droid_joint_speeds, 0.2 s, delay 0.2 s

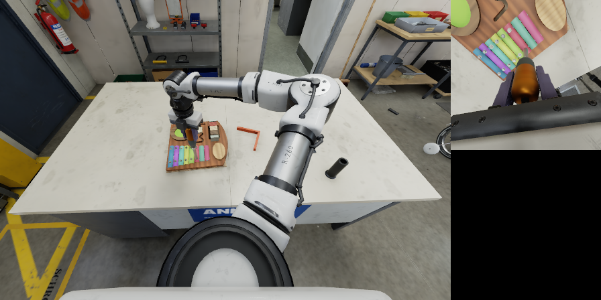R joints 37 105 -96 107 -77 80 89, 700 139 191, 0 -1 -100, -33 -94 1, 35. Torso joints 659. Base. Head 0 52. Camera 245 0 683, 62 0 -79, 0 -100 0

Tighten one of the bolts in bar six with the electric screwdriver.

[0.00, 0.00, 0.00, 0.00, 0.00, 0.00, 0.00, 1.00, 0.000, 0.000, 0.000, 0.00, 0.00, 0.00]
